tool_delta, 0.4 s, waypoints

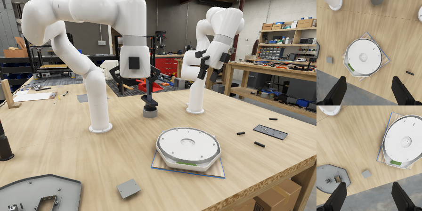R -76 156 582, 0 100 0, 100 0 7, 89. L 224 139 764, -28 96 -1, 75 23 63, 89. Camera 456, 1 34 94, 100 -2 0

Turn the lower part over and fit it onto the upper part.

R480475521500500551500 L484484493534520470494
